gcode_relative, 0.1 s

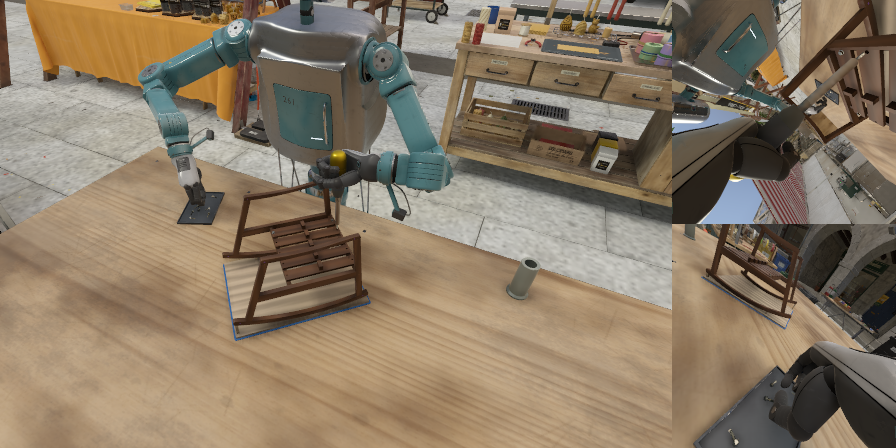R 499 -127 32, -7 17 -98, 78 62 5, 0, tips 18 35 106, 18 58 108, 7 43 74. L 550 263 268, 75 -66 -6, 66 75 3, 0, tips 36 -63 103, 20 -36 70, 6 -35 69. Base. Camera 1086 590 678, -68 -34 -65, -46 89 1

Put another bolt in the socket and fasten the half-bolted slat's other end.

T2 G91 G1 X0.0 Y0.0 Z-1.2
T2 M100 (middle) -1.3 0.1 0.9
